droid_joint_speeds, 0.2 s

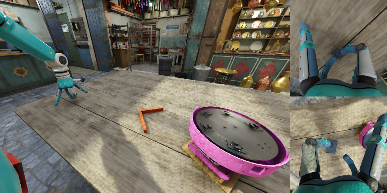R joints 63 77 -44 123 102 -95 19, 369 -290 291, -1 10 -99, 74 67 6, 38, tips 0 -26 111, 97 0 108, 0 26 112, -96 0 108. L joints 50 88 -100 64 -51 48 -117, 316 693 29, 0 -6 -100, 7 -100 6, 17, tips 0 15 111, 85 0 117, 0 -15 111, -84 0 118. Torso joints 467. Base. Head 35 30. Camera 151 52 325, 71 49 -50, 57 -82 0

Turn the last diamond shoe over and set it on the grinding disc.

[-0.19, -0.33, 0.06, -0.12, 0.05, 0.40, -0.37, 0.70, 0.000, 0.000, 0.000, 0.000, 0.000, 0.000, 0.000, 0.000, 0.000, 0.000, 0.000, 0.000, 0.11, 0.16, 0.10, 0.45, 0.20, 0.21, 0.59, 0.98, 0.000, 0.000, 0.000, 0.000, 0.000, 0.000, 0.000, 0.000, 0.000, 0.000, 0.000, 0.000, 0.035, 0.000, 0.000, 0.00, 0.00, 0.00]
